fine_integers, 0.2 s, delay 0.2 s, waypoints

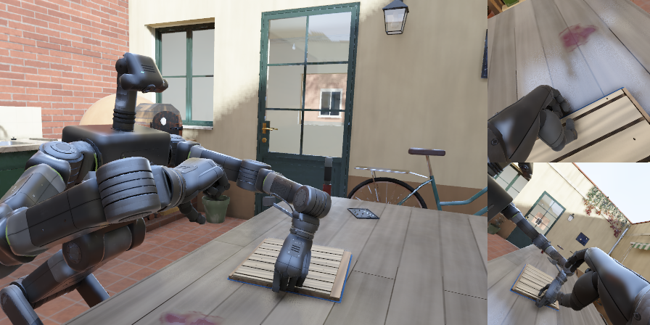R 517 -256 1030, 0 71 -71, 0 71 71, 51, tips 15 14 124, 24 80 125, 6 79 125, -10 40 66, -22 39 59. L 567 2 774, -28 32 -91, -9 93 35, 7, tips 17 -32 106, 18 -63 108, 6 -43 74, -10 -41 66, -22 -39 59. Base. Camera 869 -807 1198, -45 88 -14, 89 46 3
51674,-25561,102993,24,-28989,-12047,5112,1477,1372,12406,2405,8019,12482,621,7949,12520,-960,4012,6580,-2153,3943,5938,56688,197,77388,2018,-28236,-4968,654,1726,-3153,10627,1772,-6283,10801,648,-4331,7386,-1013,-4070,6552,-2152,-3895,5912,0,0,0

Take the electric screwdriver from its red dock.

51686,-25541,102987,13,-29088,-12025,5114,1482,1369,12407,2410,8024,12479,618,7967,12524,-968,4015,6555,-2145,3939,5938,56706,196,78165,2088,-28236,-4936,732,1718,-3162,10625,1771,-6268,10792,645,-4343,7409,-1011,-4072,6480,-2149,-3908,5850,-13,-58,-3
